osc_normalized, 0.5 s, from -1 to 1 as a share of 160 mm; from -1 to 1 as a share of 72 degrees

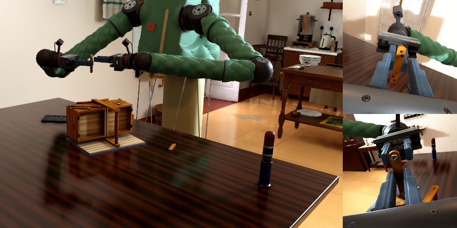R 735 89 341, -42 91 -2, 91 42 0, 13. L 718 127 365, 42 -91 -2, -91 -42 -1, 29. Camera 1955 1448 631, -78 -57 -27, -60 80 5

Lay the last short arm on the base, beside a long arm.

[0.074, -0.008, -0.304, -0.292, -0.206, 0.015, 1.00, -0.230, 0.502, -0.294, 0.309, -0.118, -0.041, 0.41]
